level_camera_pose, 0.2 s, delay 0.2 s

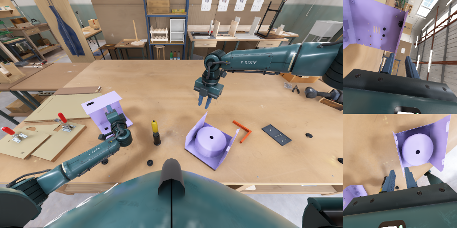R 157 370 421, 0 100 1, 77 0 -64, 26. L -323 420 436, -58 -1 81, -3 -100 -4, 30. Base. Head 0 46. Camera 660, 0 72 69, 100 0 0
R539592355500600501577500436026 L419605359442499581497400496030 B500500500 E500500

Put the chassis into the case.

R539592355500600500577500436026 L416608360431500572500400500030 E500499
